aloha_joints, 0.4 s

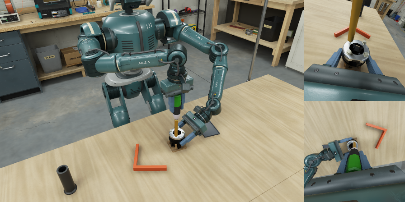R joints 93 12 -83 67 90 -98 56, 542 -44 228, 0 0 -100, -2 -100 0, 31. L joints 73 24 -108 66 -14 39 -102, 523 -23 47, 0 -89 -45, -100 0 0, 69. Torso joints 358. Base. Camera 1119 -418 721, -75 35 -56, 46 89 -5
[1.281, 0.420, -1.881, 1.160, -0.242, 0.677, -1.787, 0.63, 1.627, 0.215, -1.456, 1.171, 1.572, -1.711, 0.975, 0.28, 0.358, 0.000, 0.000, 0.000]

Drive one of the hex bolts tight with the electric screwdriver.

[1.279, 0.417, -1.885, 1.154, -0.244, 0.674, -1.786, 0.50, 1.611, 0.218, -1.461, 1.175, 1.561, -1.692, 0.974, 0.09, 0.358, 0.000, 0.000, 0.000]
